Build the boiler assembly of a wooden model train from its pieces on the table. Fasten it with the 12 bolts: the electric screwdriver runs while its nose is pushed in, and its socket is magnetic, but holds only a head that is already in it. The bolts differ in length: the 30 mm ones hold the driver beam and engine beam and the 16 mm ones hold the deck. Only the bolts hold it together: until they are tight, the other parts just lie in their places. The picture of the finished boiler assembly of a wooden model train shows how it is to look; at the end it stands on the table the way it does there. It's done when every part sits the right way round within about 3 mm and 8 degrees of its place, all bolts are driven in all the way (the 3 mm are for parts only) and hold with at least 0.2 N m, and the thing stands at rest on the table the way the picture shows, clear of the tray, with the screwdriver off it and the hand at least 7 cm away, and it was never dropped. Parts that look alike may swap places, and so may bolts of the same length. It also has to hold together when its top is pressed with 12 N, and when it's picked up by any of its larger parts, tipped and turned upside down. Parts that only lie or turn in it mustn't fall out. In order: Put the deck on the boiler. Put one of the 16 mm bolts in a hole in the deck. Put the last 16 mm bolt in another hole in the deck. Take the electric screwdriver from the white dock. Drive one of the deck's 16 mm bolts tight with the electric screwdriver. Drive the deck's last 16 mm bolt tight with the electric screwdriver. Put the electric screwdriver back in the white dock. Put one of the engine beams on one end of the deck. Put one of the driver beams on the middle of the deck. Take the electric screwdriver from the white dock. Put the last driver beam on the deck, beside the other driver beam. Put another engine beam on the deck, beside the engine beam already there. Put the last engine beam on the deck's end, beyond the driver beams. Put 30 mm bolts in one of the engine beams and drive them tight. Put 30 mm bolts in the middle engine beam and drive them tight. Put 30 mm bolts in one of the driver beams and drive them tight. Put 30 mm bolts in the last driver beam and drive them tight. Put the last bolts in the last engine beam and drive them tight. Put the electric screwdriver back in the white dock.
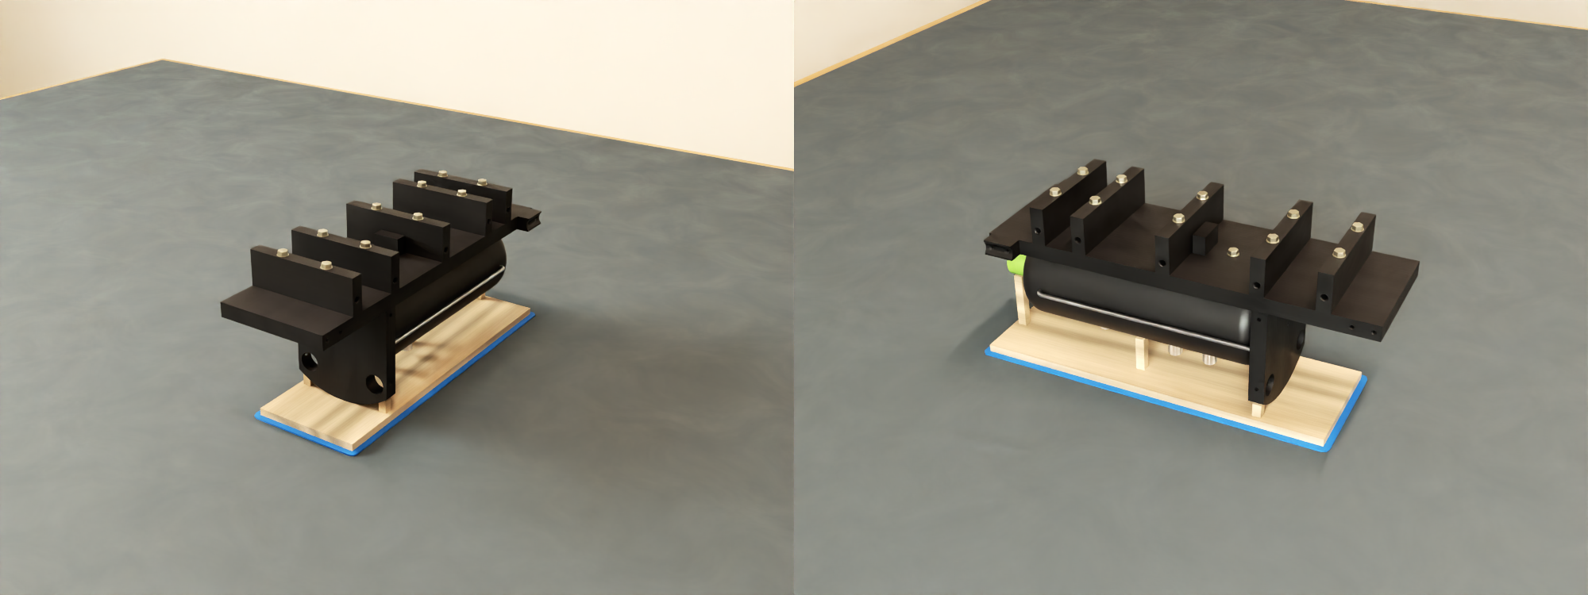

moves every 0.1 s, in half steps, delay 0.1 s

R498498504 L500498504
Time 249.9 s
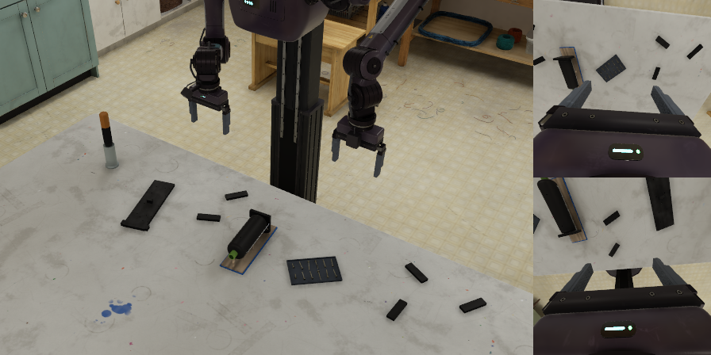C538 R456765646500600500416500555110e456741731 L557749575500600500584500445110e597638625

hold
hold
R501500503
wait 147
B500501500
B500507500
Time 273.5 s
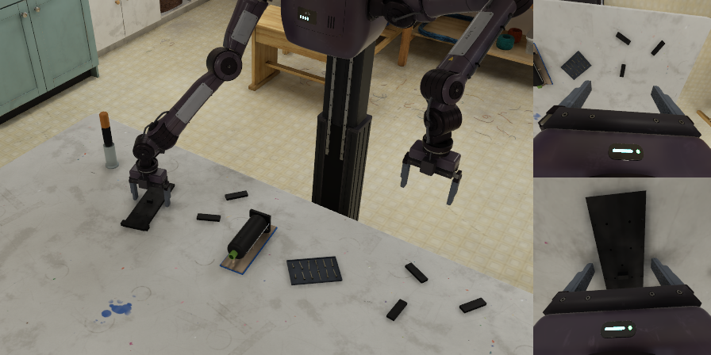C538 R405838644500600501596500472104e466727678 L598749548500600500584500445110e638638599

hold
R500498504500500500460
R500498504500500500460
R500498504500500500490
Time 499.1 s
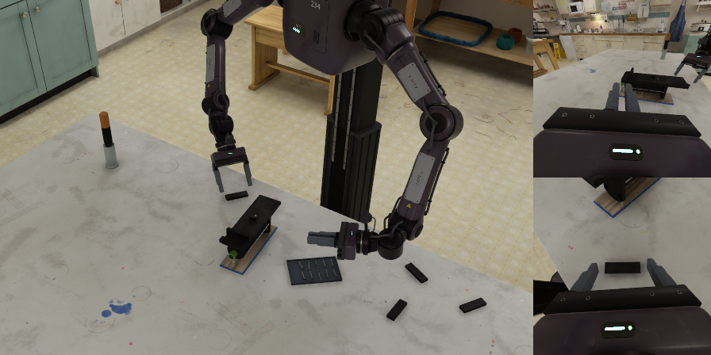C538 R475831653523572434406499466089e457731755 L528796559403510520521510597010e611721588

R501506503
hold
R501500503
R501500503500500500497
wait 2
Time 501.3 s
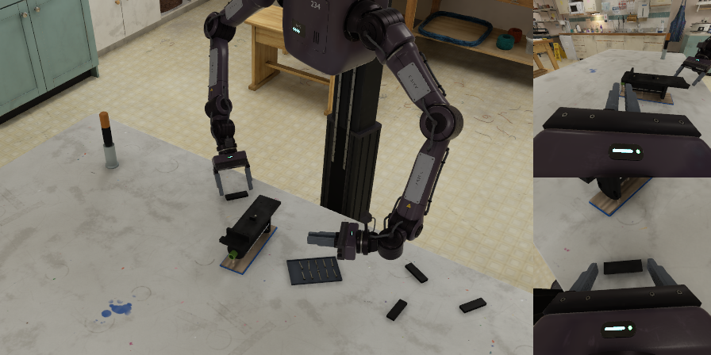C538 R475834652523570433405500468090e458733754 L528796559403510520521510597010e611721588

hold
hold
R501500503500502500460
R499500502500502500460
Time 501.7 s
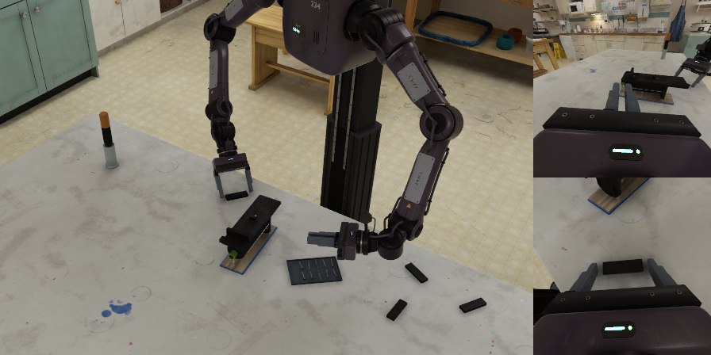C538 R475836652523570433405500468090e458733753 L528796559403510520521510597010e611721588

R499498502500500500460
R499498502
R501498503500500500460
R501498503500500500490
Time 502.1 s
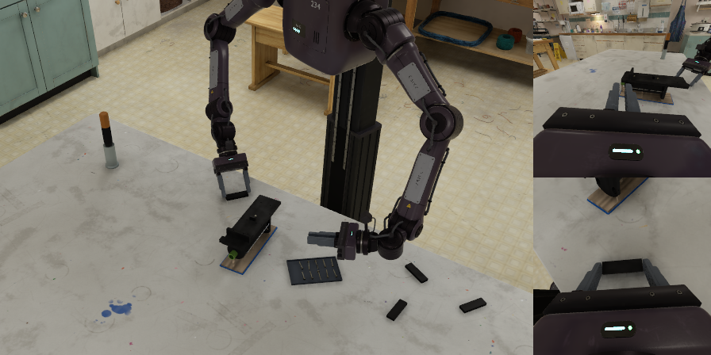C538 R475836652522571433405500468074e458733754 L528796559403510520521510597010e611721588

R501500503500500500490
R501500503500500500490
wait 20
R499496502
R500482500499498502500
R500464496498496505500
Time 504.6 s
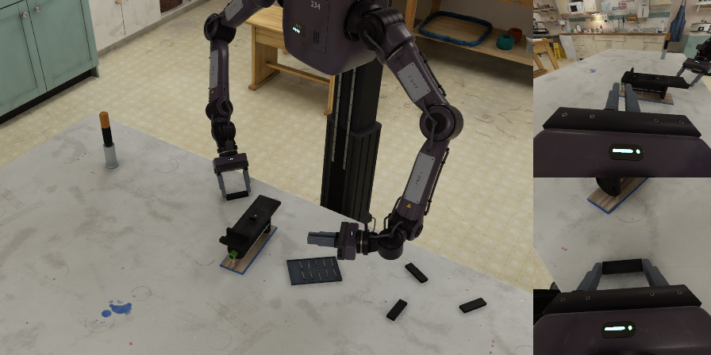C538 R475835652522571433405500468074e458733754 L528796559403510520521510597010e611721588

R504452482495486522500
R509444469490474537500
R511442459490466548500
R511444455490464552500
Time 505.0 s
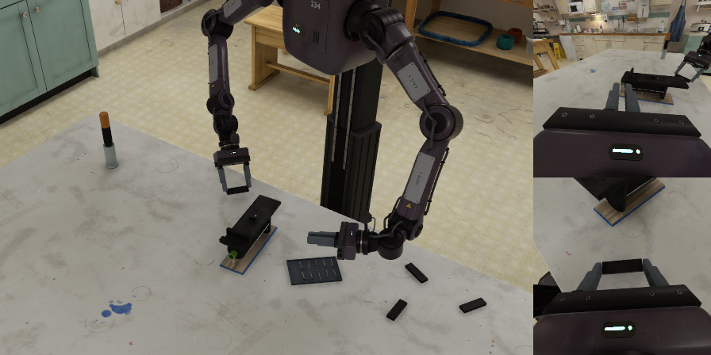C538 R476824647517572432413479456074e455729755 L528796559403510520521510597010e611721588

R515448452491462555500
R515454452495462557500
R514458449496458559500e482502453
R515462446497456562500
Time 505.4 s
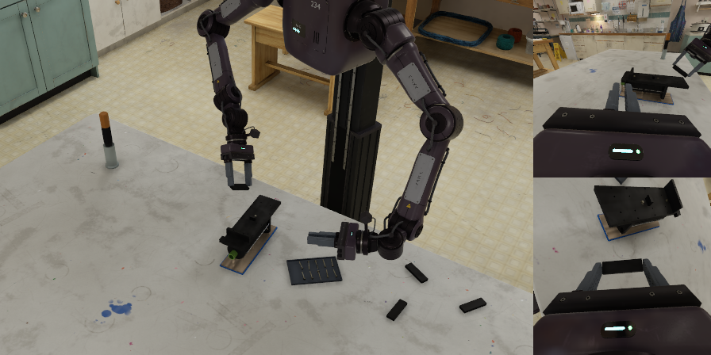C538 R479813636506573432446445436074e451729747 L528796559403510520521510597010e611721588

R514466443500456564500
R516466444502454564500
R515468446505454563500
R515470446507454564500
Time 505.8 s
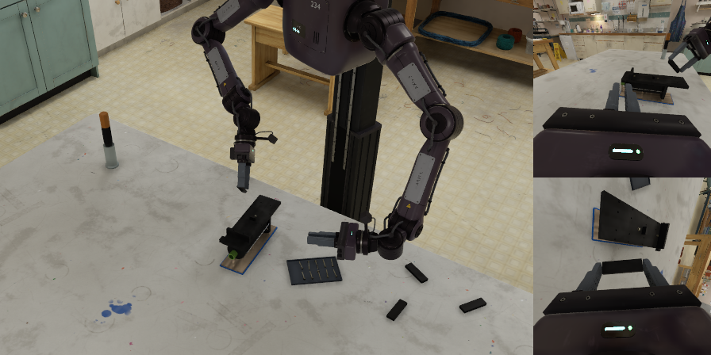C538 R482806623494574433502433426074e449730733 L528796559403510520521510597010e611721588

R515472446509454563500
R514476447513456560500e493480403
R515484452514458557500
R514490454513460554500
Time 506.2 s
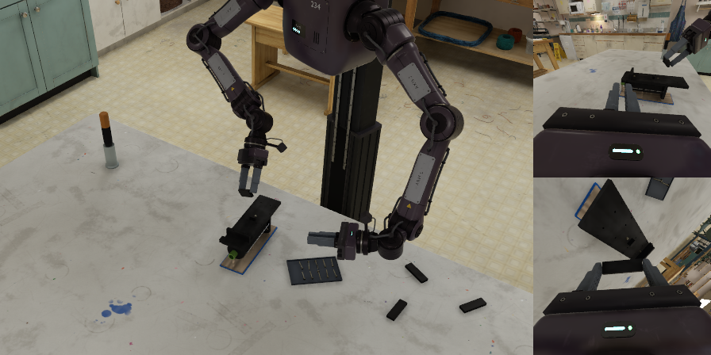C538 R486801610481574435556453431074e447726712 L528796559403510520521510597010e611721587

R513494455514462552500
R511500459518464549500
R511516465516470542500
R509530474512478532500
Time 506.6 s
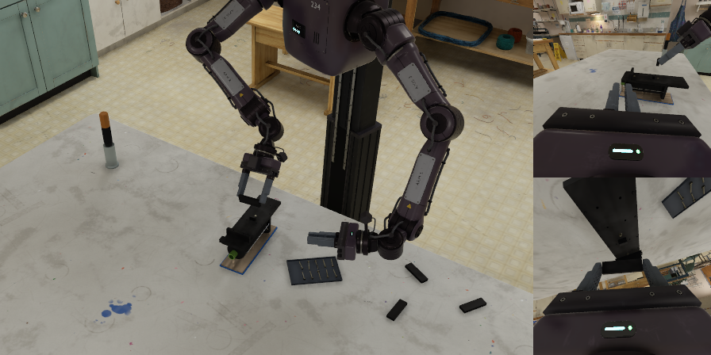C538 R488801600471572437585489448074e452723695 L528796559403510520521510597010e612720587

R504536486507486518500
R501532498
R500520504
hold
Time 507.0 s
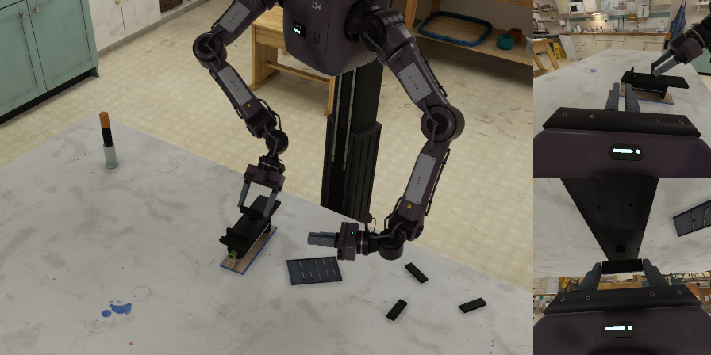C538 R489808597468572438589502455074e455723690 L528796559403510520521510597010e612720587

hold
hold
hold
hold
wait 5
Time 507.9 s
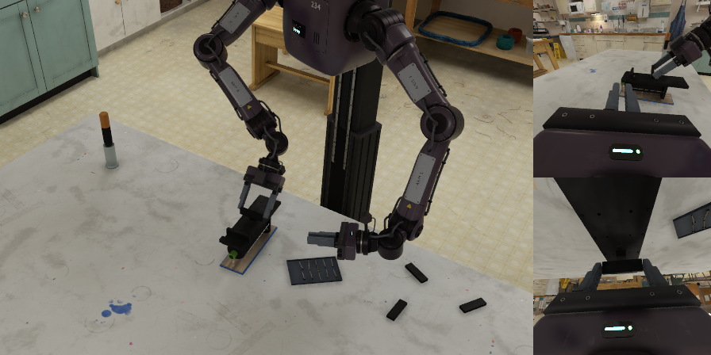C538 R489809597468572438589501455074e455723690 L528796559403510520521510597010e612720587

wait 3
R500504500
R498510499499500502500
R499514502
R500514504
R502510505
